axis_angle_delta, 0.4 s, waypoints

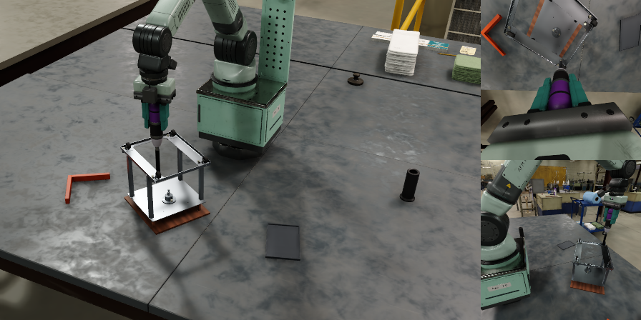R 538 -20 346, 0 0 -100, -21 98 0, 33. Camera 1627 648 1026, -79 -31 -53, -39 92 4

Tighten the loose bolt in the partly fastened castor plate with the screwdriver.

position: 1.8 -0.5 2.3; rotation: 0.86 -0.51 -0.07 0.1; gripper: 0.0
